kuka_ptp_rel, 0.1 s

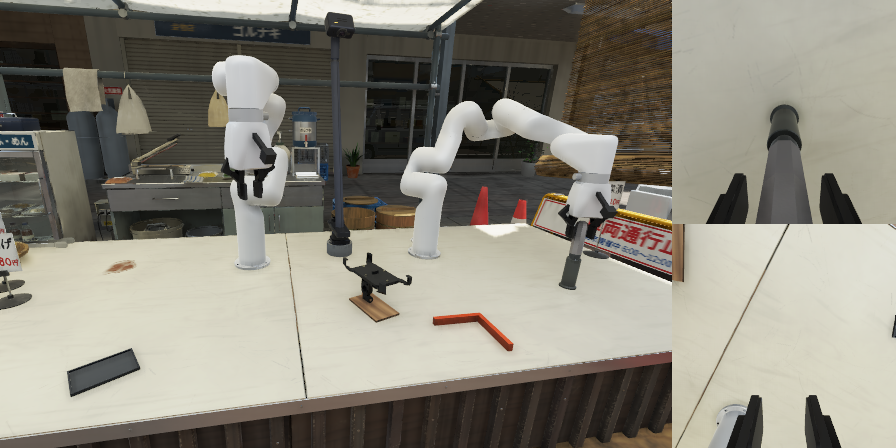R joints -27 -30 24 124 12 84 -37, 400 -300 339, 0 0 -100, 50 -87 0, 30. L joints 55 -33 -90 118 -36 66 -34, 392 670 188, 1 0 -100, -26 -97 0, 51. Camera 1206 -245 491, -94 18 -29, 18 98 2

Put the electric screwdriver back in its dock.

L: GRIP(50.1)
